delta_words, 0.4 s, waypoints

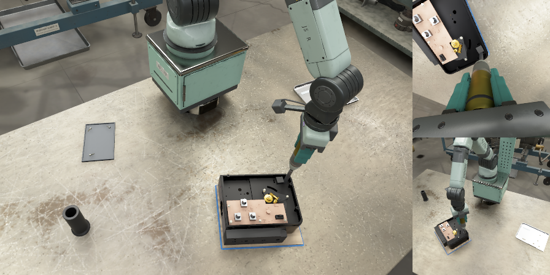R 282 609 430, 4 100 3, 18 -4 98, 33. Camera 829, 6 80 60, 100 -8 0

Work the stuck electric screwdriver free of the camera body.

R left 1 up 3 tipleft 1 close 10
